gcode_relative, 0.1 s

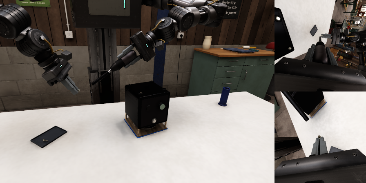R 393 -227 199, 0 49 -87, 89 -40 -22, 3. L 421 -33 308, -9 -82 -56, -18 -54 82, 35. Base. Camera 1010 -241 447, -83 38 -40, 41 91 2

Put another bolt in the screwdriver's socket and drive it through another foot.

T1 G91 G1 X1.2 Y4.0 Z-0.5 A0.3 B-2.1 C4.2 S0.0
T2 G91 G1 X0.0 Y0.0 Z0.0 A0.0 B0.0 C0.0 S0.2
